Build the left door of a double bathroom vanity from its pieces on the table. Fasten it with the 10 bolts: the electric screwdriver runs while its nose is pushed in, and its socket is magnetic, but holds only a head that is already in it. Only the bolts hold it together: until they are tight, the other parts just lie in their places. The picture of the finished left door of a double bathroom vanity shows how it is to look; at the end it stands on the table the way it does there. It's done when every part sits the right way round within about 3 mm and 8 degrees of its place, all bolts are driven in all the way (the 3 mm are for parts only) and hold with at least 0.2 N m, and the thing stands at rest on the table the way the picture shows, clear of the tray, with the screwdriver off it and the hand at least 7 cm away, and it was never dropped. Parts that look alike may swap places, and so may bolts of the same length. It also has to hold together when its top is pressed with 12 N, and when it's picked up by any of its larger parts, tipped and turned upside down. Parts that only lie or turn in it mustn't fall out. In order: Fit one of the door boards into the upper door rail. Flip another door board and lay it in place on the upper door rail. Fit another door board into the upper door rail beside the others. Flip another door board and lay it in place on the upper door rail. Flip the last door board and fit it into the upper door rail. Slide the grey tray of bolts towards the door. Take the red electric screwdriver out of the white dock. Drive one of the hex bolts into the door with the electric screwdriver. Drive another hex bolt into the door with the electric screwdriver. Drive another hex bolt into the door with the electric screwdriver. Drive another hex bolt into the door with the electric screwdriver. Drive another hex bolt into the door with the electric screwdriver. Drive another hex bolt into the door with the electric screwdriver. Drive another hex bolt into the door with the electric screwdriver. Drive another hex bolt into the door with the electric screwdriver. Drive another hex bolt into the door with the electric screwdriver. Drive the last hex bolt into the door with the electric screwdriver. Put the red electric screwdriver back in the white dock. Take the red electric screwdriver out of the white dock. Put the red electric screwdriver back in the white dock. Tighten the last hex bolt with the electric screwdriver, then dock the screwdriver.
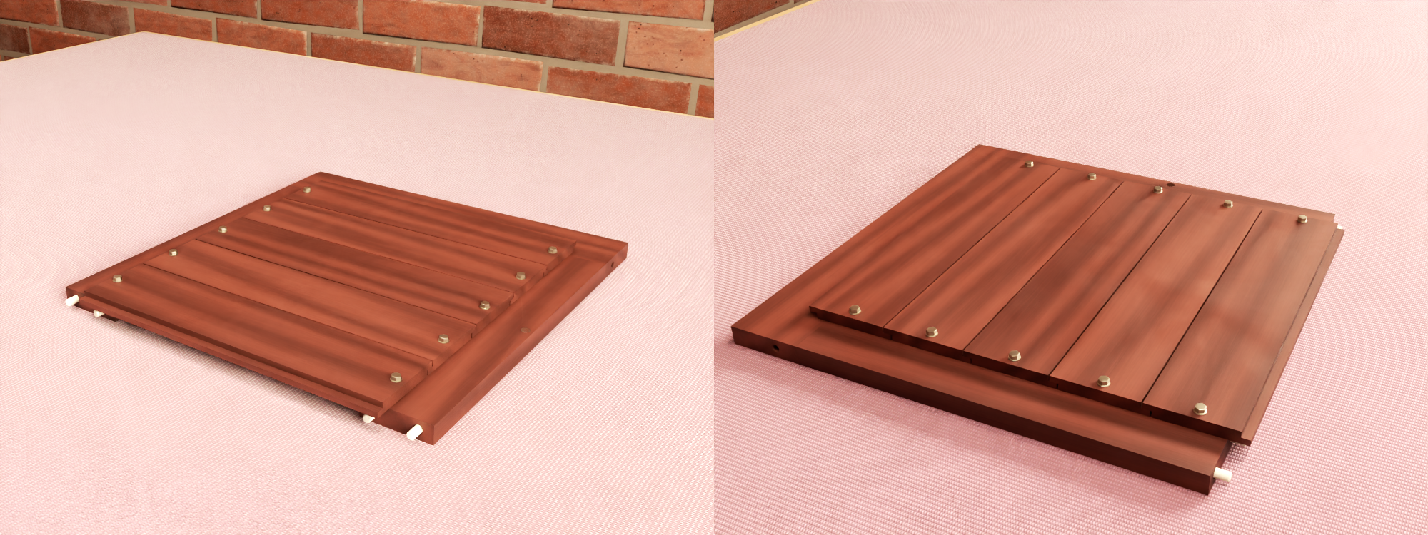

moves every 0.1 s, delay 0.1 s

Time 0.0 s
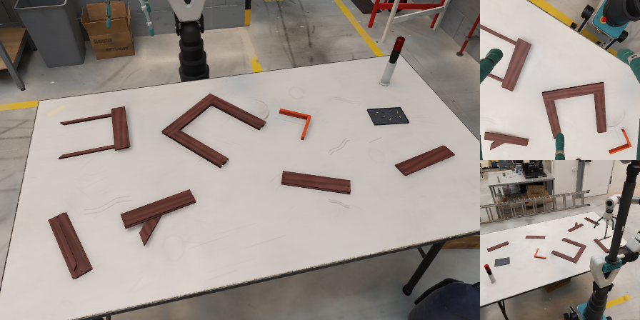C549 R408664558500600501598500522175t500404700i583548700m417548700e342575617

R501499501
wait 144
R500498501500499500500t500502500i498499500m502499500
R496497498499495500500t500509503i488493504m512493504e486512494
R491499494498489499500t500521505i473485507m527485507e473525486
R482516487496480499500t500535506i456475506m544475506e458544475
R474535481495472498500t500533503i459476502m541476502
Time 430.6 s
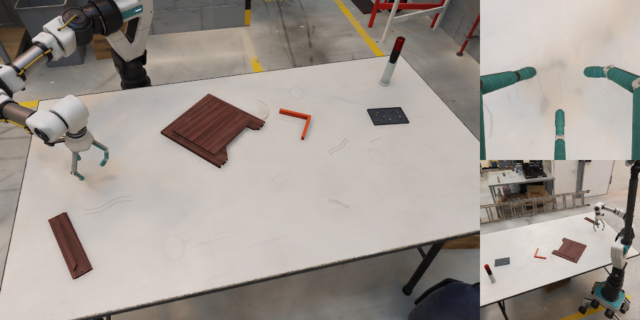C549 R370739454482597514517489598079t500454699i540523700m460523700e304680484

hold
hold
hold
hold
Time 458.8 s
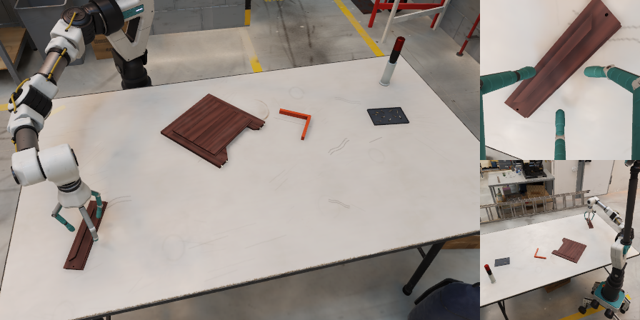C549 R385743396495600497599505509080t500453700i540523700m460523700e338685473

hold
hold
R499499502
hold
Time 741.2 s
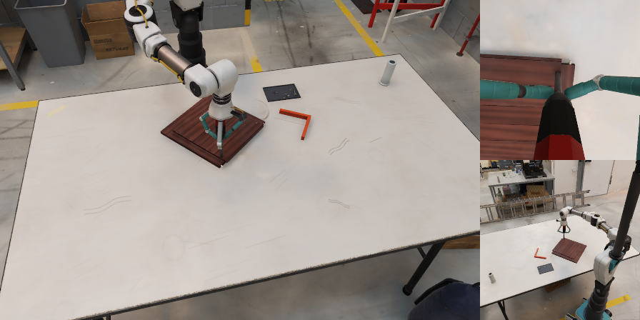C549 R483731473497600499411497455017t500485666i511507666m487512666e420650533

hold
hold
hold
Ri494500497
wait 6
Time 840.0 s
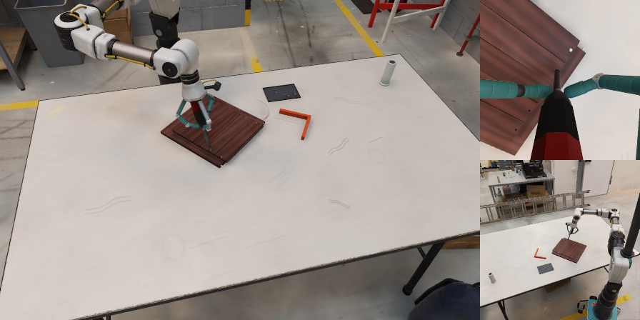C549 R468727484517597483448494415017t500483666i512506666m486509666e370647518

R498498502
hold
hold
R498498502
R498498503
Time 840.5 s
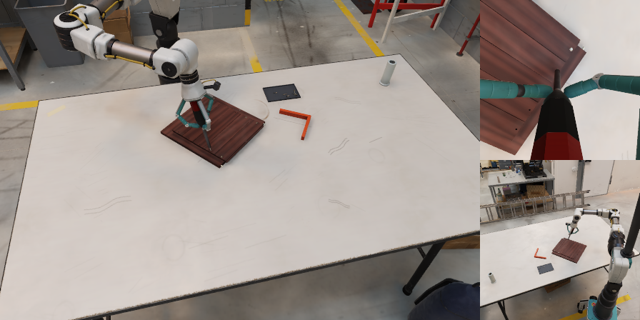C549 R468727484518597483448494415017t500483666i512506666m486509666e369647518

hold
R500498502500500501500
R503497499502500503500
R506497497504500506500
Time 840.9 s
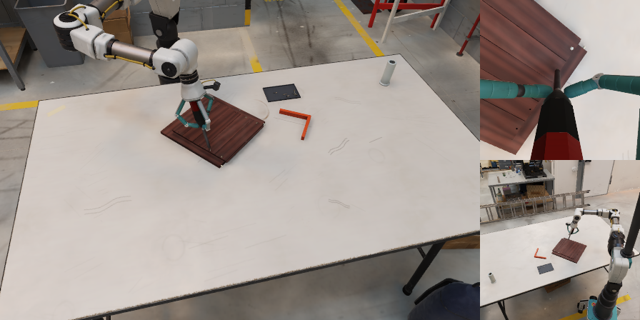C549 R468727485517597483448494415017t500483666i512506666m486509667e369647518

R508497496505500508500
R509497496505500509500
R508497496505500509500
R508497496506500508500
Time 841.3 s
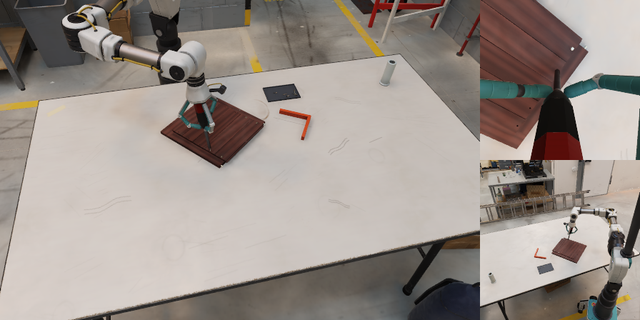C549 R470727483509599489449495414018t500483666i512505666m486509667e376647516

R508497495506500508500
R508498495506500507500
R507499496505500507500
R505500498504500505500
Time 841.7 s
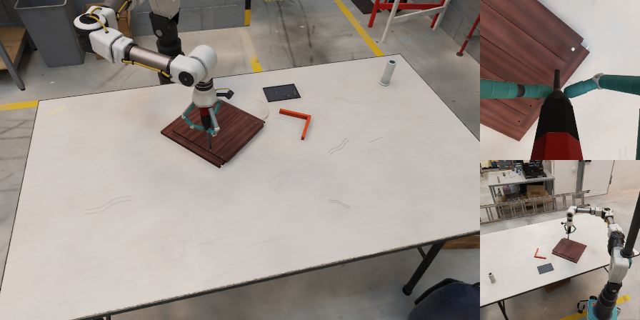C549 R472727481501600496449497414018t500483666i512505666m486509667e386646513

R503500499
R501500501
R499500501
hold
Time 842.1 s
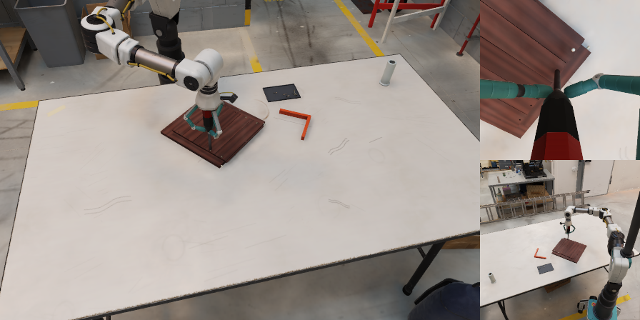C549 R472728481497600499449498414018t500483666i512506666m486509667e391646512

R500499502
R500499502
hold
Rt500515491
hold
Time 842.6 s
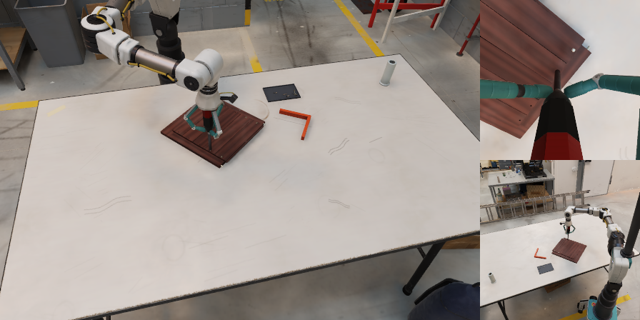C549 R472729481497600499449497414017t500484666i512506666m486509666e391646512

hold
R499499501
Rt500514491e500530501
hold
Rt500515491
R499495500500501500500
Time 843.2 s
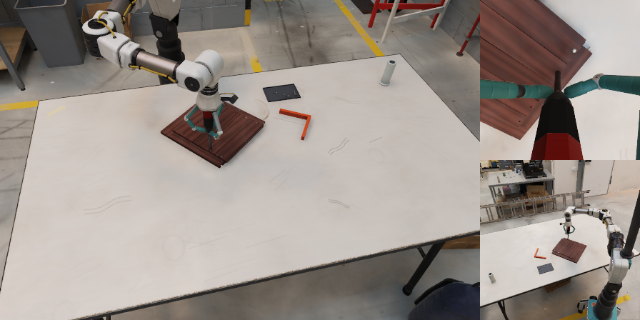C549 R473729481497600499450497414017t500484666i512506666m486509666e392650512

Rt500514492i497498499
hold
hold
Rt500514492
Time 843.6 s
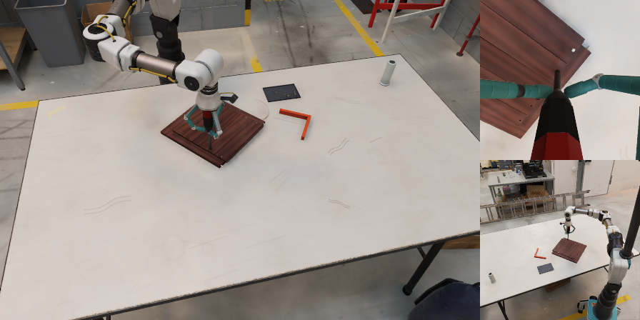C549 R472729481497600499449497414017t500484666i511506667m486509666e391653512

hold
Ri496498498
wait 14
R499499501
R499501501
R499504502
R499505502
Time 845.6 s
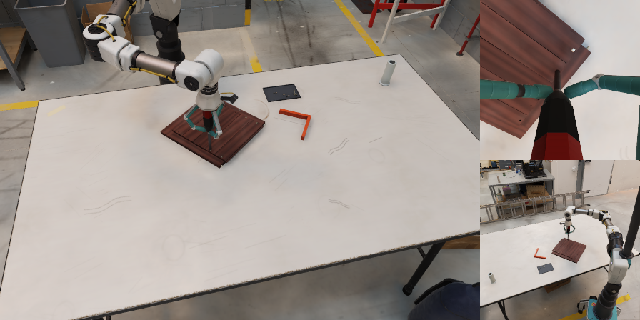C549 R472729481497600499449497414017t500484666i511506667m486509666e391653512

R499506501
hold
hold
hold
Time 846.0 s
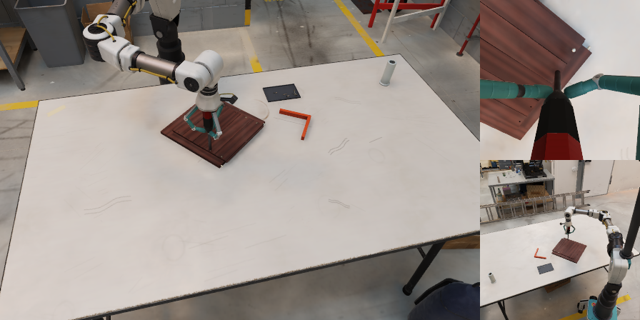C549 R472730481497600499449497414017t500484666i511506667m486509666e391654512

R500503501m513484488
hold
Rm512484489
R499503501
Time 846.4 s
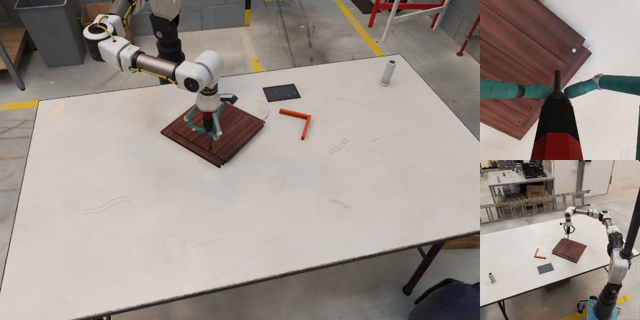C549 R472730481497600499449497414017t500484666i511506667m486509666e391654512

hold
R499503501
hold
hold
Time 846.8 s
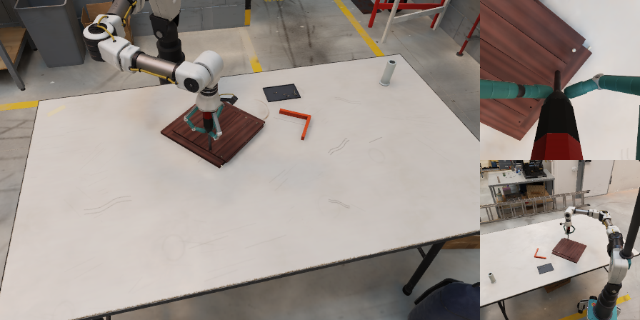C549 R472730481497600499449497414017t500484666i511506667m486509666e391654512

hold
R499503501
hold
R500503501
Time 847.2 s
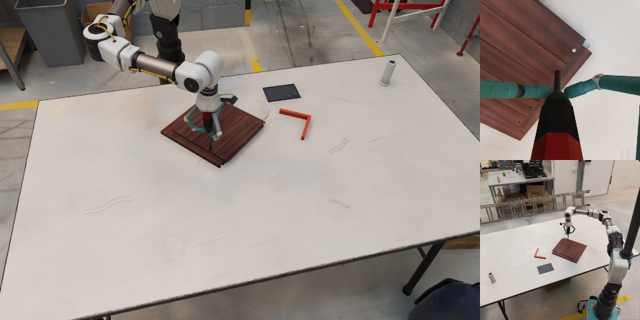C549 R472730481497600499449497414017t500484666i511506667m486509666e391654512

hold
hold
Ri496498497
hold
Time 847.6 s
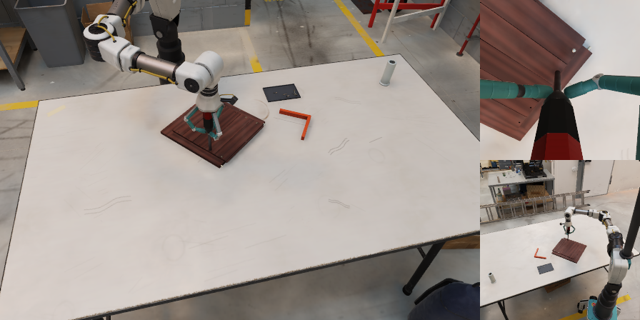C549 R472730481497600499449497414017t500484666i511506666m486509666e391654512

R499503501
Ri496498498
hold
hold
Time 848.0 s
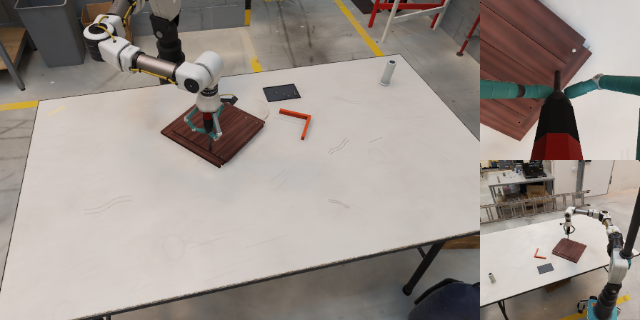C549 R472730481497600499449497414017t500484666i511506666m486509666e391654512

hold
hold
hold
hold
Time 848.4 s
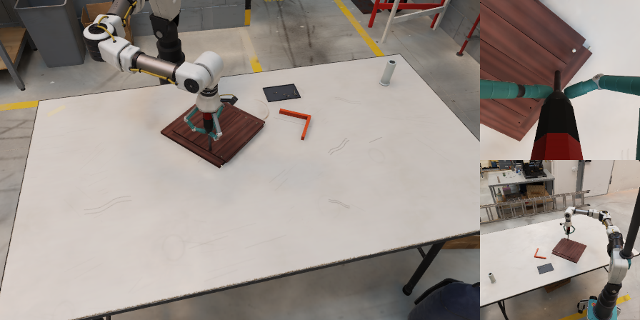C549 R472731481497600499449497414017t500484666i511506666m486509666e391654512

hold
hold
R499503501
R499505501
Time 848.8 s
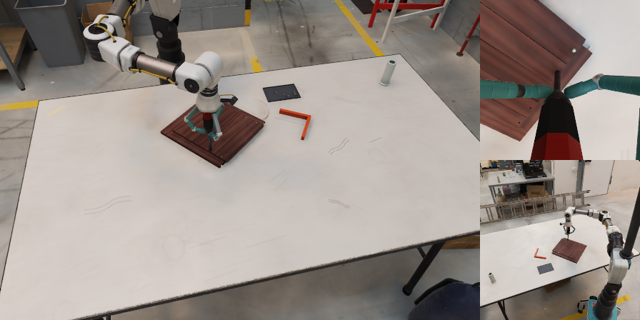C549 R472731481497600499449497414017t500484666i511506666m486509666e391654512

R499506501
hold
hold
R500505501
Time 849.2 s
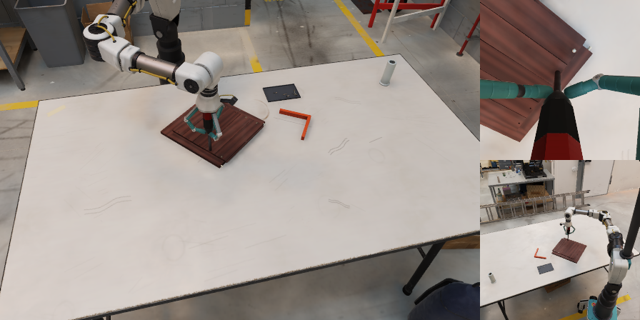C549 R472731481497600499449497414017t500484666i511506666m486509666e391654512

hold
hold
R499505501
hold
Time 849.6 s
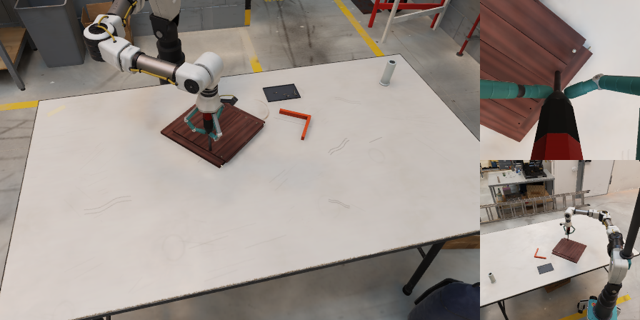C549 R472731481497600499449497414017t500484666i511506666m486509666e392654512

R499505501
Ri494499497m512483488
hold
hold
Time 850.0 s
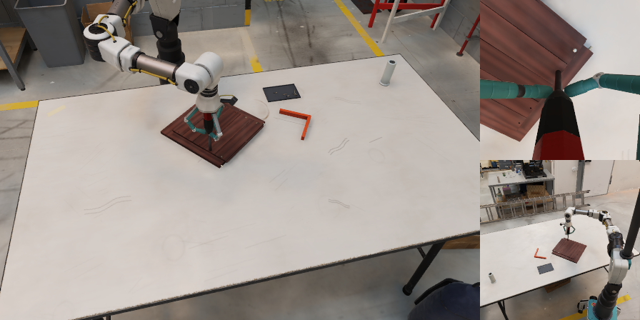C549 R472731481497600499449497414017t500484666i513505667m487509666e392654512

Rm511484489
R500506500
hold
Rm512484488
hold
hold
Ri493499497
Rm511484489
hold
hold
hold
hold
hold
hold
hold
hold
hold
hold
Ri493499496
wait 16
Ri493500496
hold
hold
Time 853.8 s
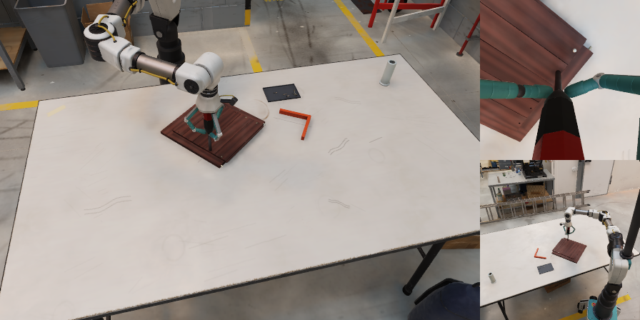C549 R472731481497600499449498414017t500484666i513506666m487509666e392654512

hold
Rt500514492
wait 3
R499505501
R499502501
R500499501
R502497503496500502500i492499496
R504495506493500505500
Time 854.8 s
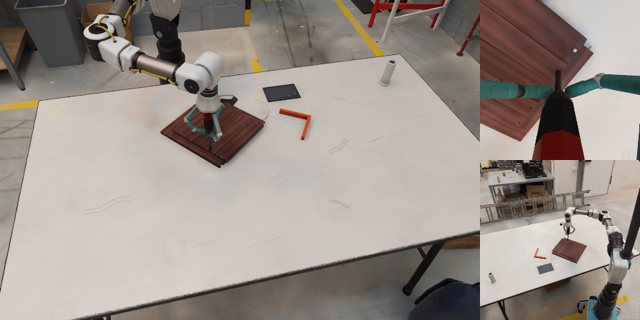C549 R472731481497600499449498414017t500484666i513506666m487509666e391654512

R507496511488500508500
R509498514484499511500t500513493
R510501515482500512500
R511502516481500512500t500514492m512484488
